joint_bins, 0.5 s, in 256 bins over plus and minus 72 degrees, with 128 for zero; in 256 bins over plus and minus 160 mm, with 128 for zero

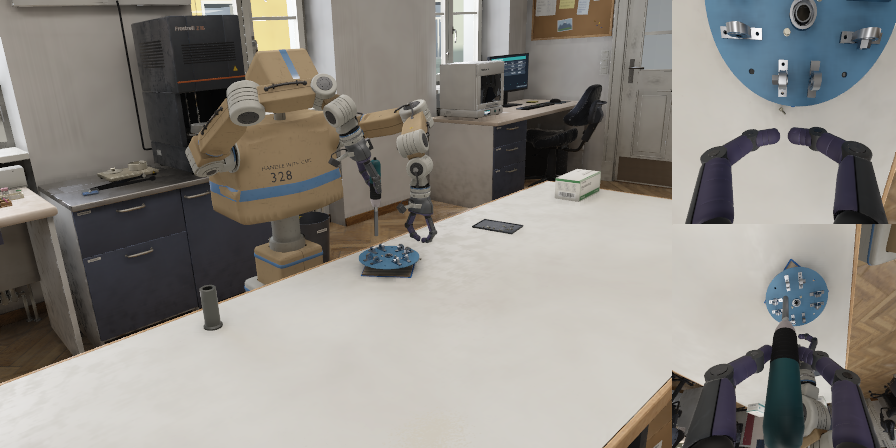R joints 129 1 -105 73 -60 37 15, 453 17 267, 11 37 -92, -94 35 3, 24, tips 0 -19 146, 0 21 146. L joints 107 15 -114 80 -72 16 151, 459 192 56, 0 0 -100, -100 5 0, 7, tips 0 12 130, 0 -12 131. Torso joints 402. Base. Camera 1539 -983 643, -75 59 -31, 63 77 -7

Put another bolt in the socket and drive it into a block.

128 128 128 128 128 128 128 18 128 128 128 128 128 128 125 128 127 127 130 126 128 15 128 128 128 128 128 128 128 128 128 128
